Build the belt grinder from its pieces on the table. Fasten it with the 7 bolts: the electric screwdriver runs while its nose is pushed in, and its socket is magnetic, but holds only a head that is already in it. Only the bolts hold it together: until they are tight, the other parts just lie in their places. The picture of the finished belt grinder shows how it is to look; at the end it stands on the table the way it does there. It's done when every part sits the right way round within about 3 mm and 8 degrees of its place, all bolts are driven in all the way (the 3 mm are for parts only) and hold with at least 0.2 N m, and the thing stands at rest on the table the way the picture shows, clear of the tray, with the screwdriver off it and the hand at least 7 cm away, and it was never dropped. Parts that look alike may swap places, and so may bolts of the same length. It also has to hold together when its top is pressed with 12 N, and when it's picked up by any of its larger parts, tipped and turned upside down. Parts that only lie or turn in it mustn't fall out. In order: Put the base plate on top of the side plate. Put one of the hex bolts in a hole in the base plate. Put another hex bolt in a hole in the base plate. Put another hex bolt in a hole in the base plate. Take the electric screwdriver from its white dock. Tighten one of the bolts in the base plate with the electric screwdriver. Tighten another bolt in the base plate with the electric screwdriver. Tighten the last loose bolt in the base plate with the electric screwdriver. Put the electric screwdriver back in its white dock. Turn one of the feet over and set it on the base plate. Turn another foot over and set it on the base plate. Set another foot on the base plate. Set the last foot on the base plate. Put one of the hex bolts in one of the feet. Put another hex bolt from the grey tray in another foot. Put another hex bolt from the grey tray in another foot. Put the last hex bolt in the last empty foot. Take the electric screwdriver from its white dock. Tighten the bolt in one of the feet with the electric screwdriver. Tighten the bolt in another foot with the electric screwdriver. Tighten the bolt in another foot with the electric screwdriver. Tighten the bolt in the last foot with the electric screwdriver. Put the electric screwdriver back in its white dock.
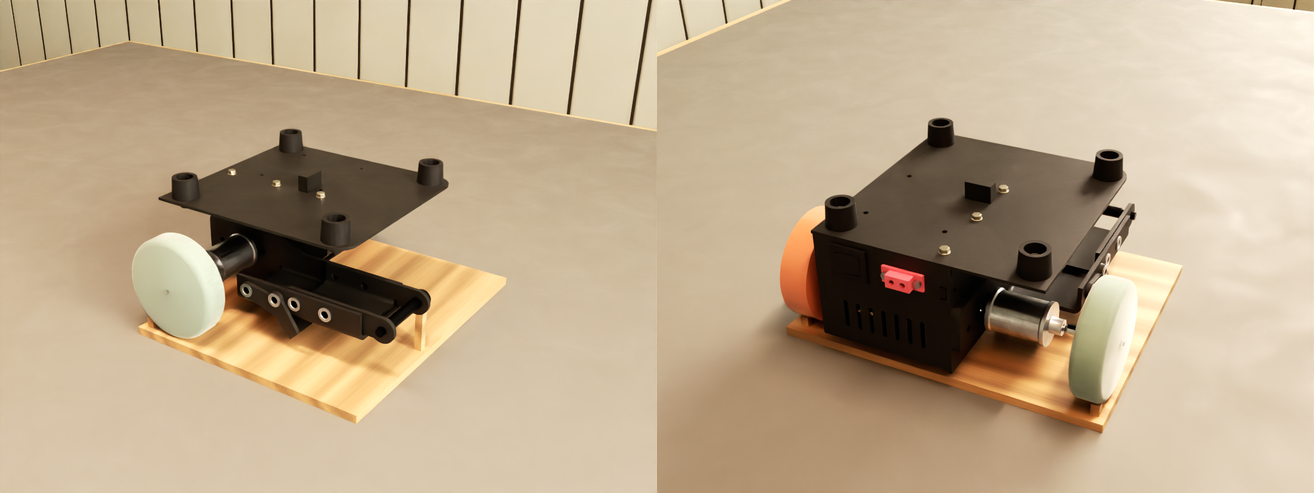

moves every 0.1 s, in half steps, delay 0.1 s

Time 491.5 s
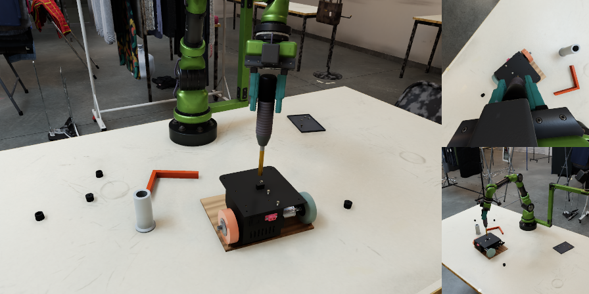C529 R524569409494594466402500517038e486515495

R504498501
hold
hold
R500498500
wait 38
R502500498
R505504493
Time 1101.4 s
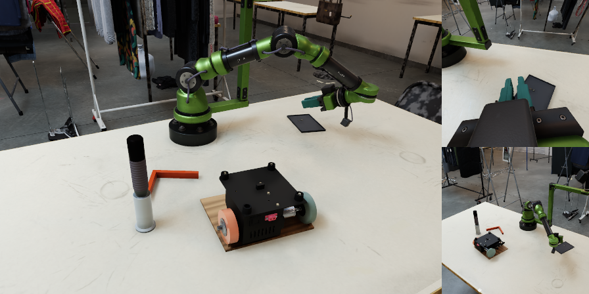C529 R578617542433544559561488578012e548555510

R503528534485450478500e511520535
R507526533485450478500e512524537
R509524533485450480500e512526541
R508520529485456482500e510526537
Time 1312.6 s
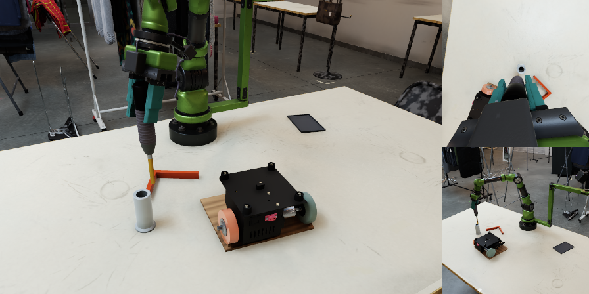C529 R464571405482595476420500560038e488515495

R585484530512512498500
R590494537512512496500
R589496541511514492500
R583496544509514493500
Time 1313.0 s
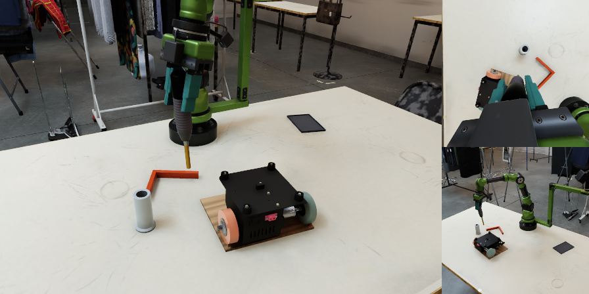C529 R482568412483598486426497567038e492515497

R575496545503512493500
R561498546496508499500
R547498546489504508500
R533496533489500510500
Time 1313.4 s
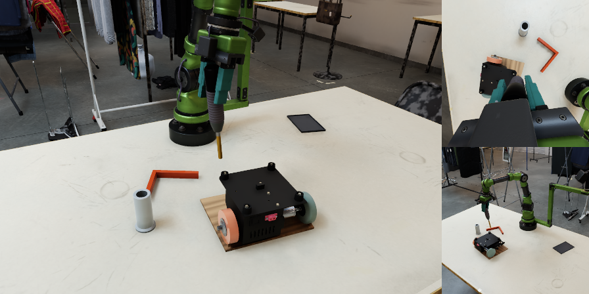C529 R497567421484598487431499573038e492513504

R519498519491498507500
R510500513491500507500e504496524
R510500513491500507500e518498526
R509498509493498507500e524500525
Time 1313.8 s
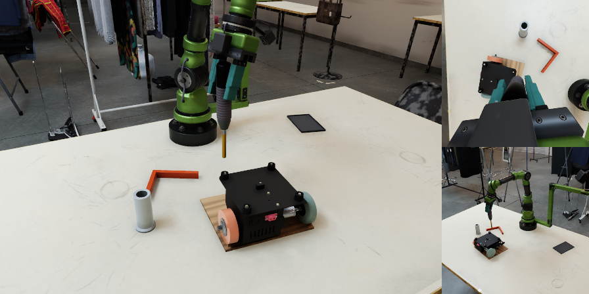C529 R501567426478595479431500573038e490511511

R505496505495498505500e523502519
hold
hold
hold
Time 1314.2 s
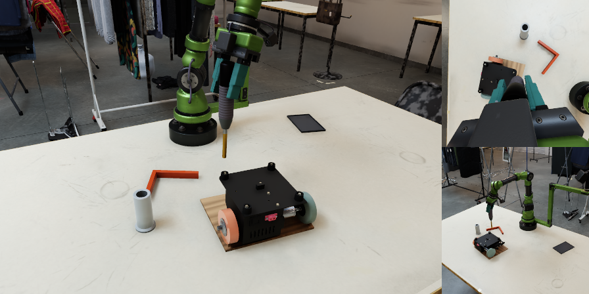C529 R502567427475594476431500572038e494511515

hold
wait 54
R501500496
R501506490
R502512484
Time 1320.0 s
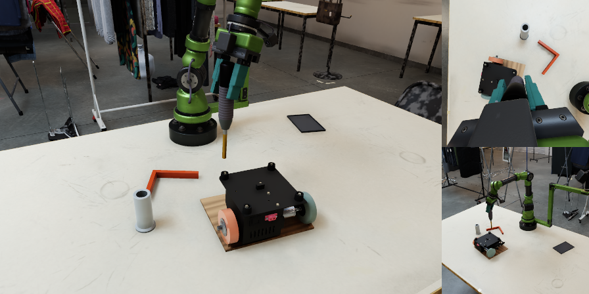C529 R502568426475594476431500572038e495511515

R503518479
R503522479
R502520484e527510488
R501514490
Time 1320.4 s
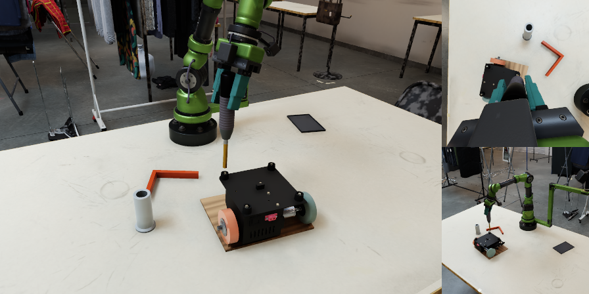C529 R503572422475594476431500572038e500513512

R500506498e514504500
hold
hold
R500498500
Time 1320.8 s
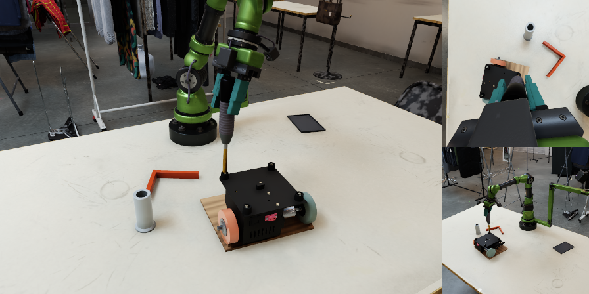C529 R503574421475594476431500572038e504514512

hold
hold
hold
hold
hold
hold
hold
hold
hold
hold
hold
hold
hold
hold
hold
hold
hold
R502498502
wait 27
R500500500
R500502500
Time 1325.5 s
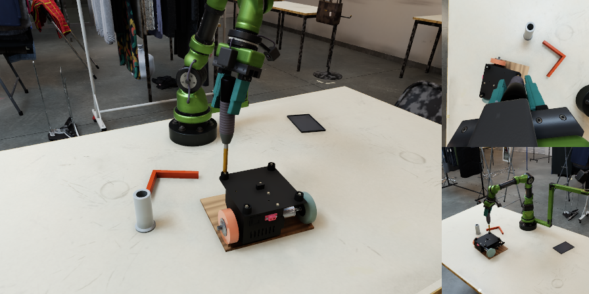C529 R503574421475594476431500572038e504514512

R500504500
hold
hold
R500498498
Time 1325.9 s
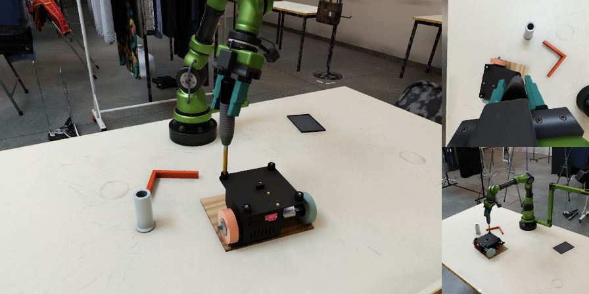C529 R503575421475594476431500572038e504514512

R499500496502500498500
Re512504498
R500498500
R500498500
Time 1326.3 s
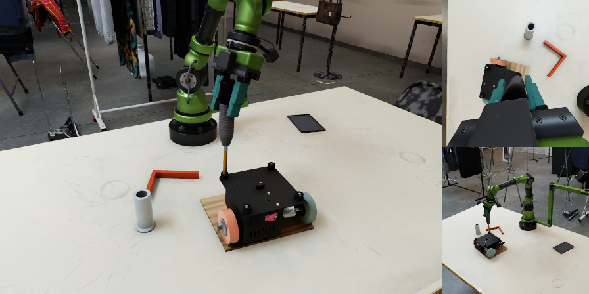C529 R503575421476594476431500572038e505515511

hold
hold
hold
hold
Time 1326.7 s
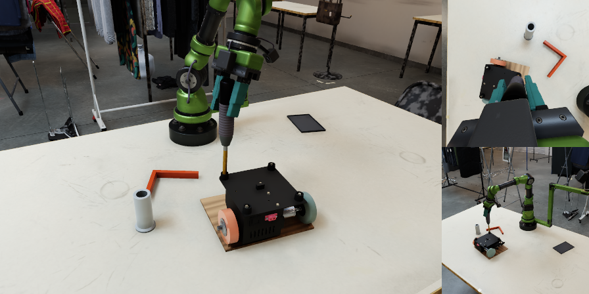C529 R503575421476594476431500572038e506515511

hold
hold
hold
hold
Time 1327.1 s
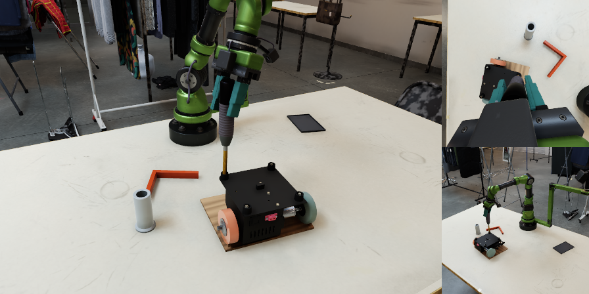C529 R503575421476594476431500572038e506515511

hold
hold
hold
hold
hold
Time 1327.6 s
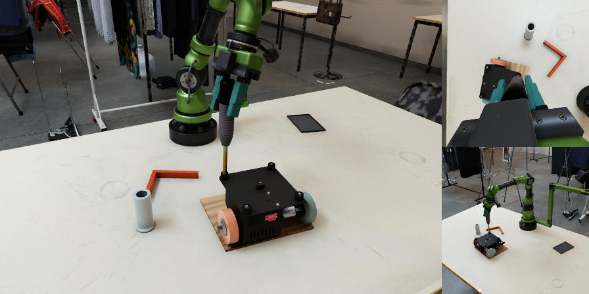C529 R503575421476594476431500572038e506515511

hold
hold
hold
hold
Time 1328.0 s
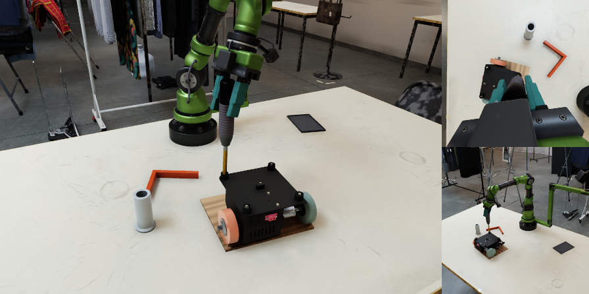C529 R503575421476594476431500572038e506515511

hold
hold
hold
hold
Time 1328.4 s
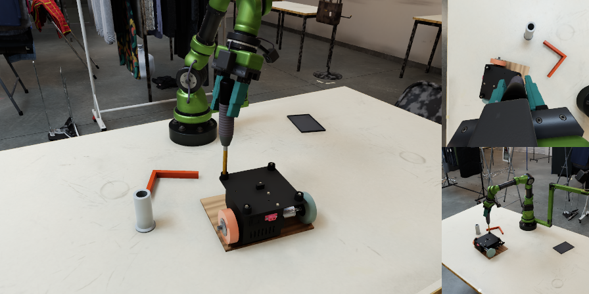C529 R503575421476594476431500572038e506515511

hold
hold
hold
hold
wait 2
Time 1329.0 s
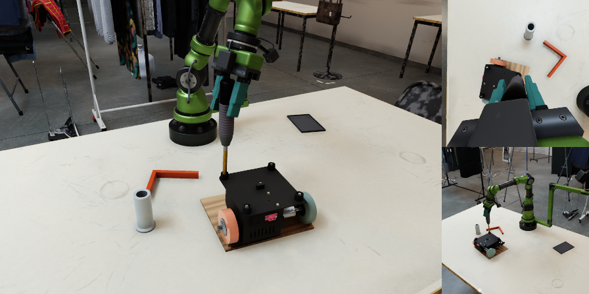C529 R503575421476594476431500572038e506515511

R498498500
hold
hold
hold
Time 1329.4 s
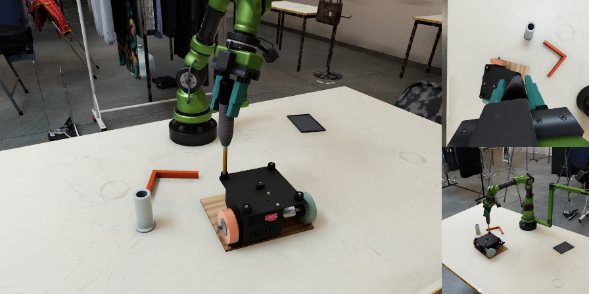C529 R502575421476594476430500572038e505515511

hold
hold
hold
hold
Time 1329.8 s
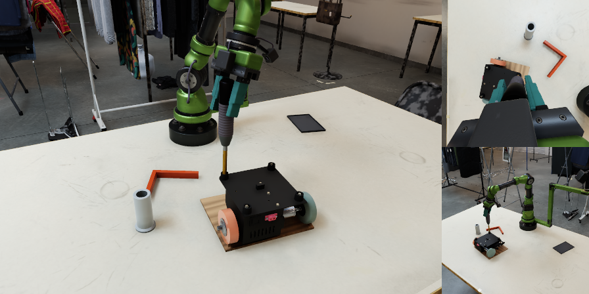C529 R502575421476594476431501572038e505515511

hold
hold
hold
hold
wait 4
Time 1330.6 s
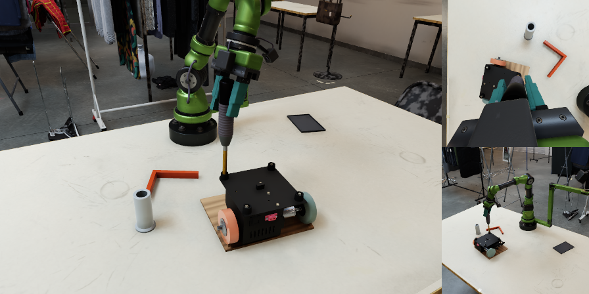C529 R502575421476594476431501572038e505515511

hold
hold
hold
R500502500
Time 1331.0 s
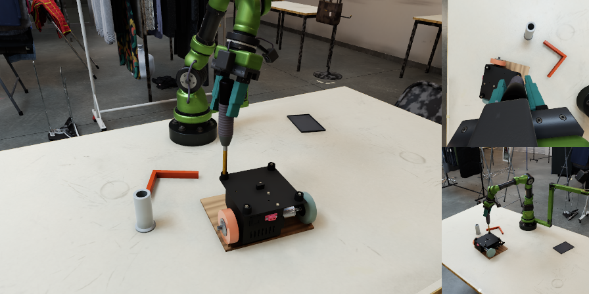C529 R502575421476594476431501572038e505515511

R500504500
R500506500
hold
R500506502
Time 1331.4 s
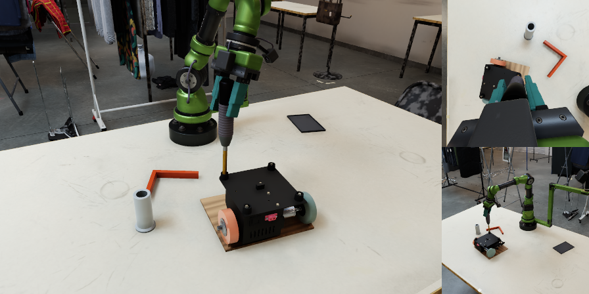C529 R502575421476594476431501572038e505515511

hold
R500506500
R500508500500500502500
hold
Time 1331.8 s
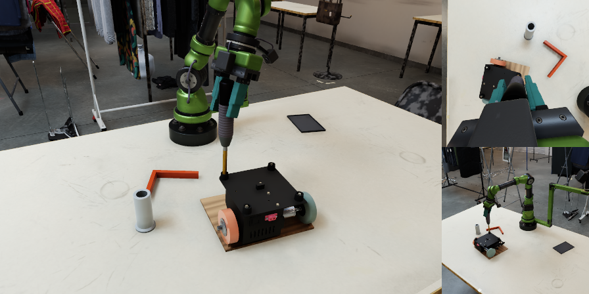C529 R502575421476594476431501572038e505515511

hold
hold
hold
hold
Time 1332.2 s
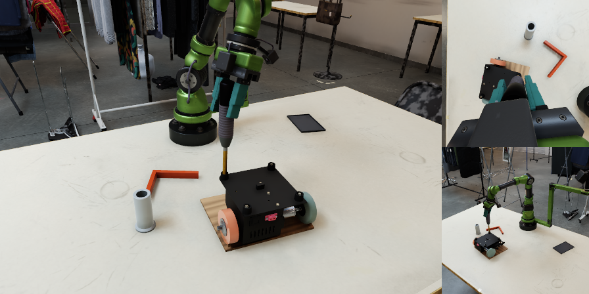C529 R502576421476594476430501572038e505515511

R500508500
hold
hold
hold
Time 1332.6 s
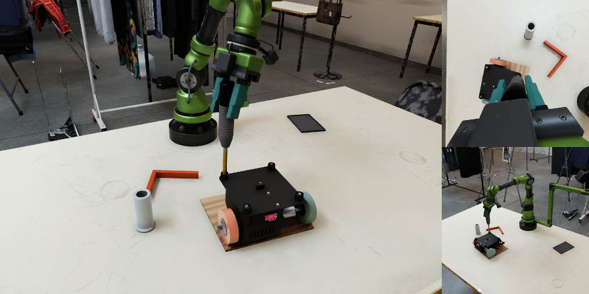C529 R503576421476594476430500572038e506515511

hold
hold
hold
hold
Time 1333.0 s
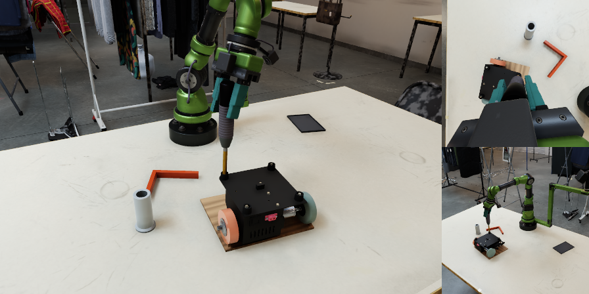C529 R503576421476594476430500572038e506515511

hold
hold
R498506500
hold
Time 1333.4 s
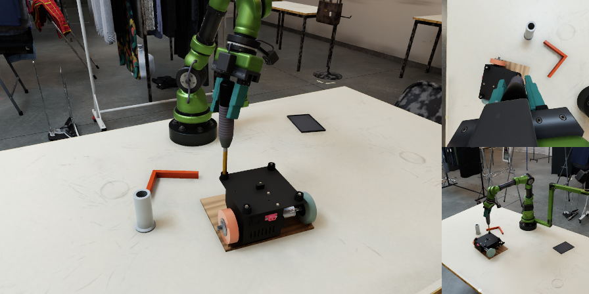C529 R503576421476594476430500572038e506515511

hold
R500506500
hold
hold
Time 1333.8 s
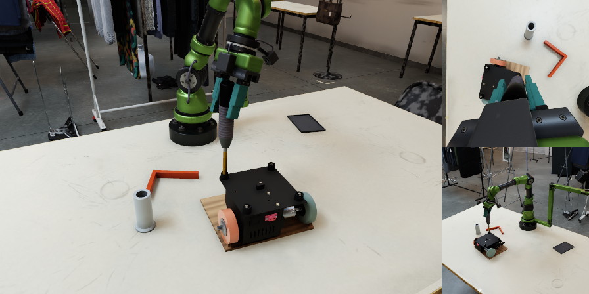C529 R502576421476594476430500572038e506515511

hold
R498506500
hold
R500506500
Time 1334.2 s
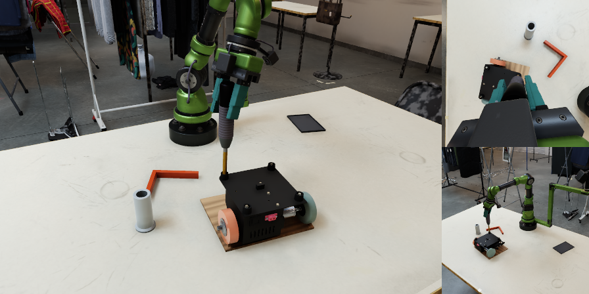C529 R503576421476594476430500572038e506515511

R500508500
hold
hold
hold
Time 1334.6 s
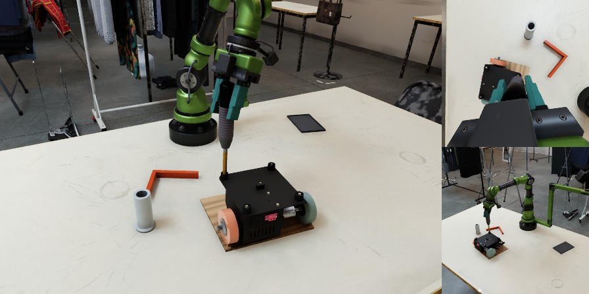C529 R503577421476594476430500572038e506515511

hold
hold
R498508500
hold
